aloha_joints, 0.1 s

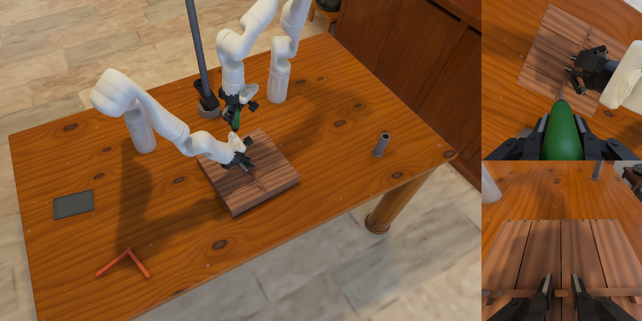R joints -9 46 -42 121 -48 12 119, 392 -4 849, -3 64 -77, 100 5 0, 28. L joints 25 23 -43 94 17 69 -102, 298 -15 1017, 1 0 -100, 50 -87 0, 37. Camera 1078 -391 1966, -51 27 -82, 45 89 1
[0.444, 0.405, -0.751, 1.638, 0.304, 1.212, -1.780, 0.43, -0.150, 0.806, -0.731, 2.111, -0.835, 0.216, 2.084, 0.33]

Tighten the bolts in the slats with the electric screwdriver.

[0.441, 0.390, -0.754, 1.671, 0.297, 1.181, -1.788, 0.00, -0.150, 0.806, -0.731, 2.111, -0.835, 0.216, 2.083, 0.33]
